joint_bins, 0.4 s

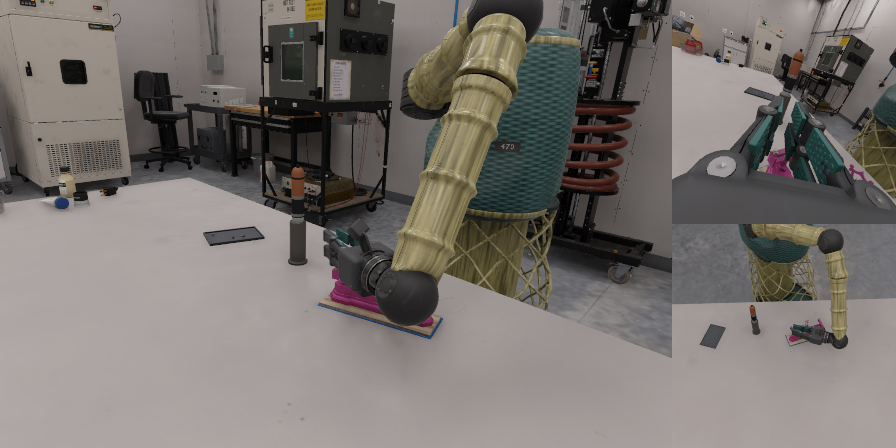R joints 110 -16 -16 84 -27 -102 148, 641 -330 136, -78 -63 -4, -63 78 3, 15. Torso joints 605. Camera 1378 -159 429, -92 -22 -32, -24 97 3

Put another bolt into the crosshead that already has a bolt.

148 162 128 148 146 154 122 33 129
